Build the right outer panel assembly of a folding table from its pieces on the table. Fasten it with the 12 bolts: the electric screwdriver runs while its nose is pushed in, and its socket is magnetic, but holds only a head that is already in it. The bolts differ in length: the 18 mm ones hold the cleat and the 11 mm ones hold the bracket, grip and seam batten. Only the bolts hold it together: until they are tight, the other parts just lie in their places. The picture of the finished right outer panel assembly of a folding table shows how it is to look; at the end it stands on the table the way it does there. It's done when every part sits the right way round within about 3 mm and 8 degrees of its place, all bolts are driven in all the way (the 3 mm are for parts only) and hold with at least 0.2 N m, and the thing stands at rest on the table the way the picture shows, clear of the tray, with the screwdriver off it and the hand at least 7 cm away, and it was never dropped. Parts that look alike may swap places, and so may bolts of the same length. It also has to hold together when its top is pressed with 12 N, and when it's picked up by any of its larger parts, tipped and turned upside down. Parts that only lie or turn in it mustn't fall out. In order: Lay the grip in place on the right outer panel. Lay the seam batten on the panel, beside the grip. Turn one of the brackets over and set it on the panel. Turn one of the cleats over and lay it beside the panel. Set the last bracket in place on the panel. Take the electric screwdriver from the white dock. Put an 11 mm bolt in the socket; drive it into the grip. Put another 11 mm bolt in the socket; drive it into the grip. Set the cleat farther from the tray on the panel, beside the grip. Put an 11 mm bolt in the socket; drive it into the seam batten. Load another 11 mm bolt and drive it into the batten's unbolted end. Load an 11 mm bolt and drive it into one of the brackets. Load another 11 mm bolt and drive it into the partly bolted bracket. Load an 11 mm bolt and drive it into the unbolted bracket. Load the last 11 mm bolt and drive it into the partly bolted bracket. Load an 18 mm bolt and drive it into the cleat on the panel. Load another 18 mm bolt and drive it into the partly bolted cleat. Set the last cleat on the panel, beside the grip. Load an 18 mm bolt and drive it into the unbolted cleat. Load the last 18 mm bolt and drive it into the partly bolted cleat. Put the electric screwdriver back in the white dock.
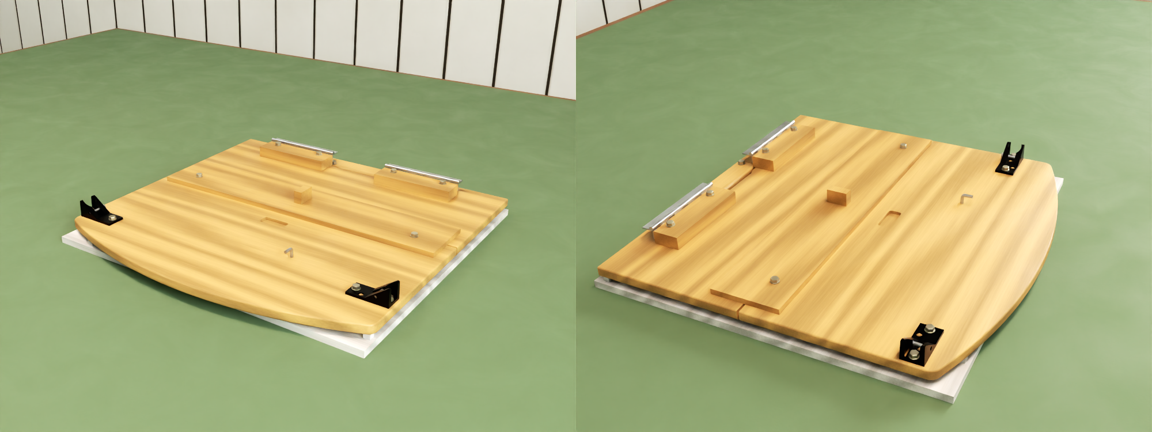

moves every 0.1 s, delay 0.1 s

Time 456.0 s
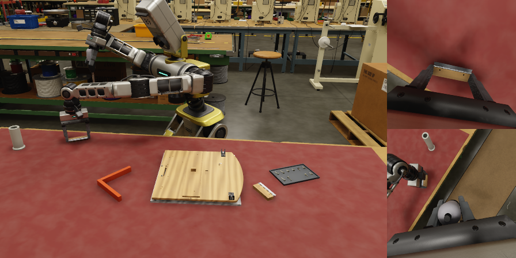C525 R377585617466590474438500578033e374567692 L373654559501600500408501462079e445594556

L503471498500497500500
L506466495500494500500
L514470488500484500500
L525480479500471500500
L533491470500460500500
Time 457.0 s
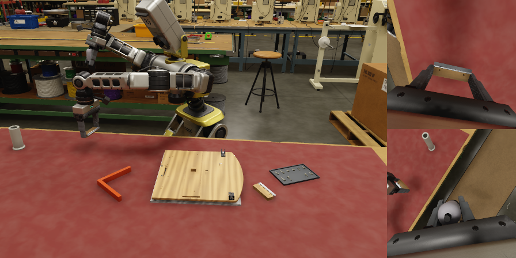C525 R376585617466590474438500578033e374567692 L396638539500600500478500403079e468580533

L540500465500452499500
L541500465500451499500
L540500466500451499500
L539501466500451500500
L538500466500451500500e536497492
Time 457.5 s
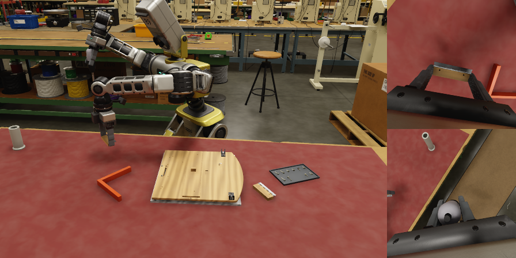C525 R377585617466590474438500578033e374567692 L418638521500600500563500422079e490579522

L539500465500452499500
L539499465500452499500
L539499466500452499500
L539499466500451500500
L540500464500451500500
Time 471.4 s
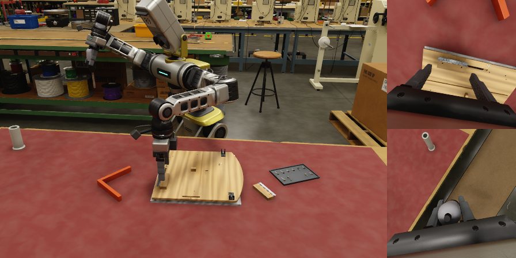C525 R377585617466590474438500578033e374567693 L475640472500600499507501600089e529585521

L493491513499529501500
L491488518499539501500
L490487521499546501500
L489487522498549500500
L489487522498549500500
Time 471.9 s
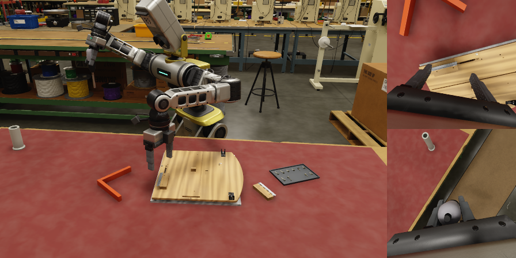C525 R377585617466590474438500578033e374567693 L471635480498600498560503580089e532585521

L489486522498549500500
L489486522498549500500e501495502
L489487522498549500500
L488487521497549500500
L489487521497549500500
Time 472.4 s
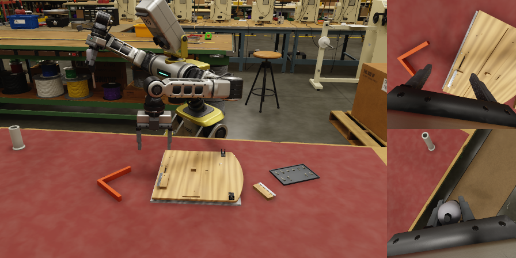C525 R377585617466590474438500578033e374567692 L465628491496600496600504500089e533584522

L489487522497549500500
L489487523496549499500e498493501
L489487523496549499500
L490486522496549499500
L490486521495550499500
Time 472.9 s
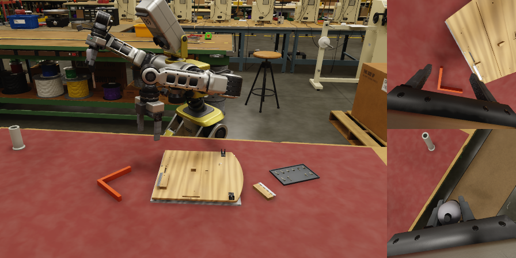C525 R377585617466590474438500578033e374567692 L459620503493600495560500420089e531581522

L488486522495551499500
L487486523495552499500e492491500
L488486522494551499500
L490485522494550499500
L490486521494549498500
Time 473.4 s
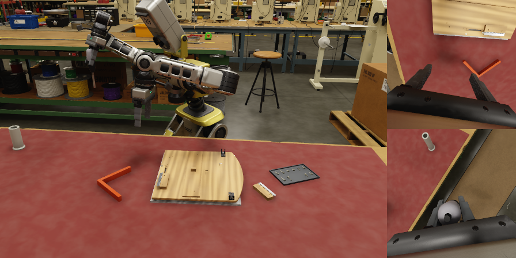C525 R376585617466590474438500578033e374567692 L452613515489599493470490405089e528578522

L489486521493549498500e489490501
L489486521493549498500
L490486522493548498500
L490487522493548497500
L489487522492549497500e487491502
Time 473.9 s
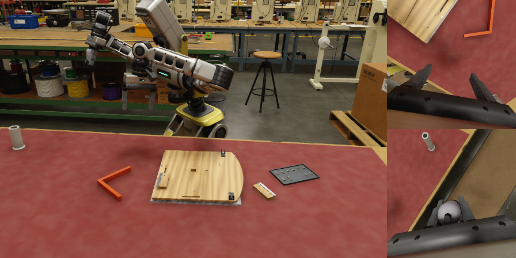C525 R377585617466590474438499578033e374567692 L446605527486599492407484468089e522574522

L490487522492549498500
L490486522492548498500
L490486521492548497500
L490487520492546497500e484490503
L491488518492539498500
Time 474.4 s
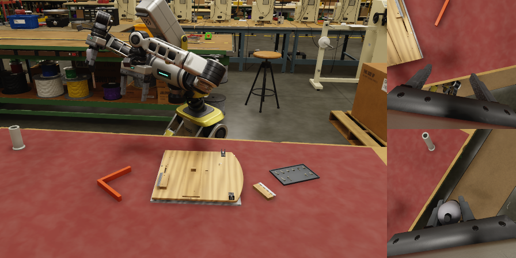C525 R377585617466590474438500578033e374567692 L441598538483598491418491556089e514570523

L492491514494530498500
L495496508497517499500
L498499502499507500500
hold
L500500500
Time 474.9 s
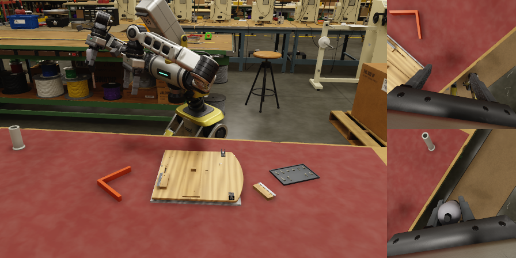C525 R376585617466590474438500578033e374567692 L437594544482598490452500587089e509567524

hold
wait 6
B497500500
B488500501
R501499500 L502499500 B473500503
R503498499 L504498500 B459500504
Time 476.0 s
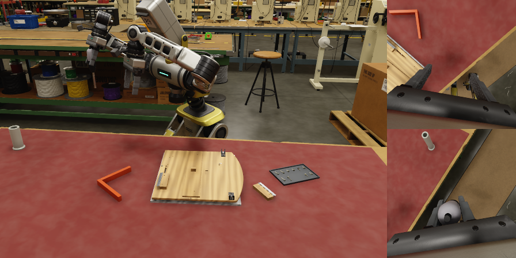C525 R378585618467591474438500578033e375567694 L438594545482598490451500587089e511567525

R503498499 L504498500 B449500505
R502499499500499500500 L502500500500499500500 B443500505
R501499499 L501500500 B440499506
B442499505
B449500505
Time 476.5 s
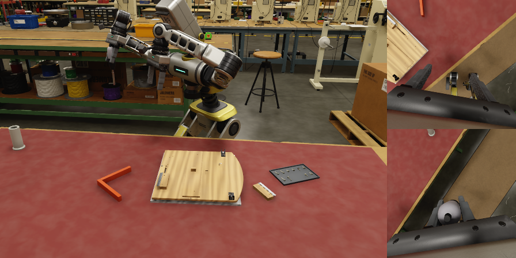C525 R400585632467591473435499576033e396567708 L462594562482598490449500586089e535567543

R499500500 B459500504
R499500500 L499501499 B472500503
R498500502 L498501500 B486500501
L497501500500501499500 B497500504
R499500497 L500501499500500499500 B501500511
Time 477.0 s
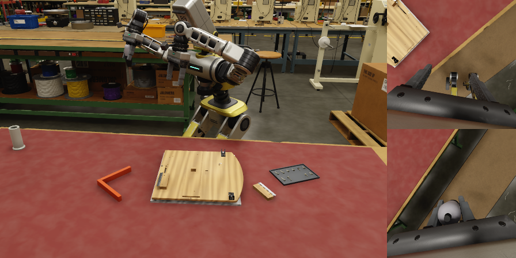C525 R416585644467590472434500576033e410567720 L479594574482598489448500585089e551567556

R502500492500499500500 L507500497500498500500 B501500521
R505499487500497500500 L513500495500497501500 B500500531
R506499485500496500500 L515500494500496500500 B500500541
R507499484500495500500 L516500494500495500500 B500500550
R507499485500496501500 L516499495500496500500 B499500558
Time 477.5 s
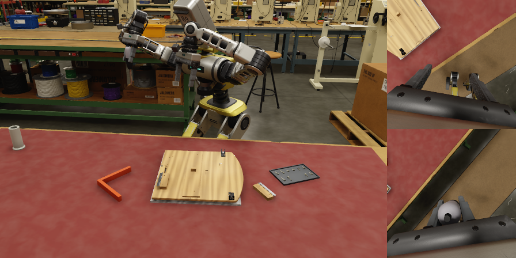C525 R420585630472591469425500567033e406566705 L492594569484598487438500578089e565568558

R508499486500496501500 L515500497500496500500 B499500565
R507499489499496500500 L514500498500496500500 B499500570
R506499491499497500500 L512500499500497500500 B500500575
R506499493500498500500 L509500500500498500500 B500500578
R506499494500498500500 L507500500 B500500580
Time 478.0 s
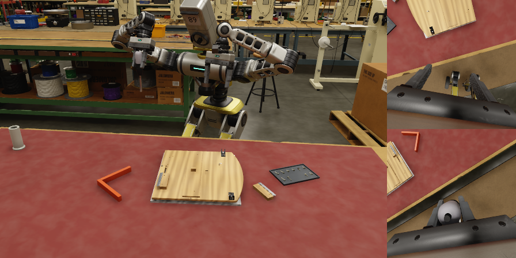C525 R439585600483590461408500540033e404565670 L527594565489598483416500554089e598571575

R504499497 L505500501500499500500 B500500580
R502499499 L503499501 B500500580
B500500578
R499499501 L498500500 B500500575
R496499503500501500500 L496500499500501500500 B500500570
